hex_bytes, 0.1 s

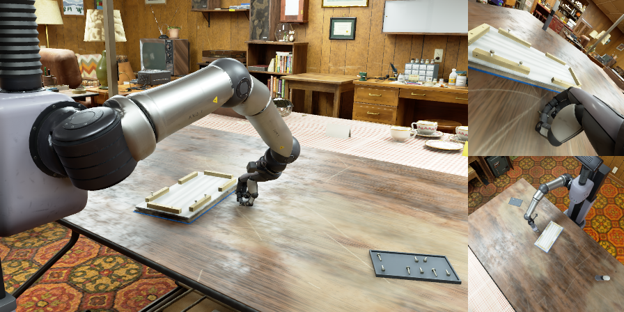R 28 441 1074, -21 97 -13, -51 0 86, 0, tips 15 33 90, 16 45 91, 6 36 59, -8 34 53. Base. Camera 438, 0 27 96, 100 -1 0

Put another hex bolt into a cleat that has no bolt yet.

8018027F5800800800FFF800800800800800800800800800800800800800800800
